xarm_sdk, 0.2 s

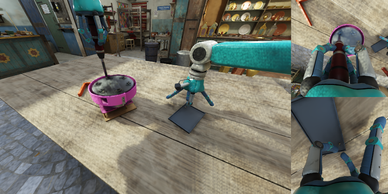R 531 -139 37, 0 0 -100, 98 -17 0, 12, tips 0 -13 111, 92 0 112, 0 13 111, -96 0 109. L 547 237 275, 0 0 -100, 79 -61 0, 23, tips 0 18 122, 19 0 122, 0 -18 122, -16 0 122. Base. Head 7 37. Camera 163 11 325, 79 10 -60, 13 -99 0
right.set_servo_cartesian([530.6, -139.2, 36.8, -179.9, 0.1, 80.0])
right.set_gripper_position(83)
right.move_thumb(0.0, -12.8, 111.3)
right.move_index(92.0, 0.0, 112.2)
right.move_middle(0.0, 12.9, 111.4)
right.move_ring(-95.9, 0.0, 108.8)
left.set_servo_cartesian([547.2, 237.2, 274.7, 179.9, 0.1, 52.4])
left.set_gripper_position(153)
left.move_thumb(0.0, 18.4, 122.1)
left.move_index(19.2, 0.0, 122.3)
left.move_middle(0.0, -17.7, 122.0)
left.move_ring(-16.1, 0.0, 122.4)
base.move(0.0, 0.0, 0.0)
head.move(7.2, 36.7)

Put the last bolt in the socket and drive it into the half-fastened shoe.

right.set_servo_cartesian([530.6, -139.3, 36.7, -179.9, 0.1, 80.0])
right.set_gripper_position(81)
right.move_thumb(0.0, -12.8, 111.2)
right.move_index(95.9, 0.0, 108.3)
right.move_middle(0.0, 12.1, 111.3)
right.move_ring(-96.2, 0.0, 108.6)
left.set_servo_cartesian([548.2, 238.2, 272.1, 179.8, 0.1, 52.5])
left.set_gripper_position(52)
left.move_thumb(1.0, -6.6, 106.5)
left.move_index(-16.3, 3.0, 96.3)
left.move_middle(5.0, 14.3, 100.0)
left.move_ring(14.9, 3.0, 100.4)
base.move(-0.1, 0.0, 0.0)
head.move(7.1, 36.7)
